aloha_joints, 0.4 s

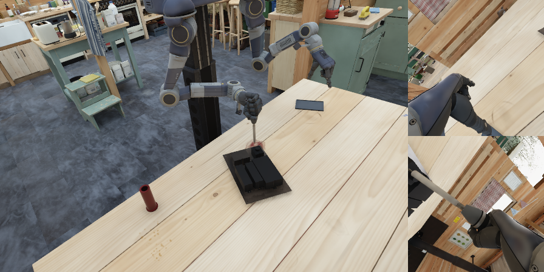R joints -42 -18 -10 100 -99 -76 9, 389 -172 999, 50 -87 5, 86 50 5, 0, tips 35 64 103, 20 37 69, 6 36 68, -9 33 62, -22 37 54. L joints 59 14 -44 115 23 -89 -16, 443 270 981, 0 0 -100, -99 17 0, 70, tips 15 12 123, 16 -102 125, 6 -44 75, -10 -40 66, -21 -39 60. Torso joints 676. Base. Camera 912 -796 1562, -63 46 -62, 66 74 -12
[1.038, 0.250, -0.771, 2.006, 0.406, -1.555, -0.271, 0.73, 0.015, 0.012, 0.123, 0.016, -0.102, 0.125, 0.006, -0.044, 0.075, -0.010, -0.040, 0.066, -0.021, -0.039, 0.060, -0.731, -0.310, -0.183, 1.749, -1.733, -1.320, 0.160, 0.00, 0.035, 0.064, 0.103, 0.020, 0.037, 0.069, 0.006, 0.036, 0.068, -0.009, 0.033, 0.062, -0.022, 0.037, 0.054, 0.676, 0.000, 0.000, 0.000]

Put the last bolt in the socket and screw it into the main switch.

[1.039, 0.250, -0.771, 2.006, 0.406, -1.555, -0.272, 0.73, 0.016, 0.011, 0.123, 0.016, -0.106, 0.123, 0.006, -0.044, 0.074, -0.010, -0.041, 0.065, -0.021, -0.040, 0.060, -0.731, -0.305, -0.182, 1.704, -1.741, -1.326, 0.199, 0.00, 0.034, 0.066, 0.102, 0.021, 0.044, 0.058, 0.005, 0.044, 0.059, -0.009, 0.042, 0.055, -0.021, 0.038, 0.054, 0.676, 0.000, 0.000, 0.000]
